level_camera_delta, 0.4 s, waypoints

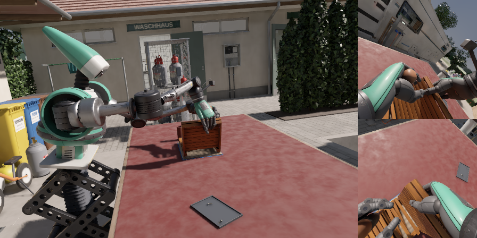R 114 315 1168, -2 88 47, 49 42 -77, 0, tips 28 47 123, 19 68 122, 4 50 126, -12 54 120, -28 103 103. L 136 283 1232, -9 19 -98, -100 0 9, 20, tips 15 -27 125, 21 -62 126, 4 -63 125, -13 -63 121, -28 -67 109. Base. Camera 481, -2 22 97, 100 9 0

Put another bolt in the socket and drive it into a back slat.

R500500500499500499500t494540475i501487498m502484492r500498499l500500500 L499494531492500501496t500496499i500500499m500500500r500500500l500502500 B500500500
